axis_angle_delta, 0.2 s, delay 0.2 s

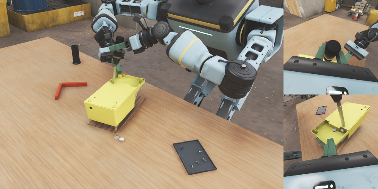R 451 -192 128, 29 82 -50, 95 -32 1, 0. L 508 -142 265, 45 -82 -35, -89 -43 -13, 33. Base. Camera 1160 668 656, -61 -61 -51, -71 70 0

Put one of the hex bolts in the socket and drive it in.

right position: 0.0 0.1 -1.0; rotation: -0.59 0.79 0.15 1.2
left position: -0.3 -1.0 -0.2; rotation: 0.90 -0.42 0.06 4.5; gripper: 0.1
base: 0.0 0.0 0.0
